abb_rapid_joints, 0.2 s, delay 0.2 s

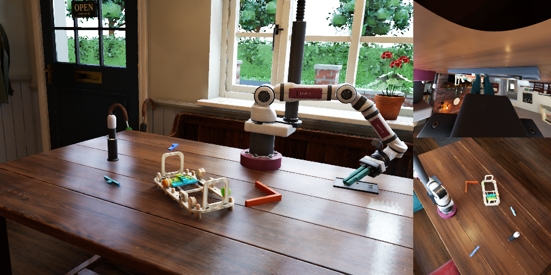R joints -103 79 61 -75 120 -65, 54 354 16, 71 -56 -44, 62 79 -1, 6. Camera 1375 488 471, -85 -46 -24, -49 87 3
MoveAbsJ [-103.4,79.2,60.6,-75.2,119.9,-64.7], vmax, fine, tool0;
g_MoveTo 6.0;

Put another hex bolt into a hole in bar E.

MoveAbsJ [-103.9,78.9,58.9,-76.3,122.5,-67.1], vmax, fine, tool0;
g_MoveTo 0.0;
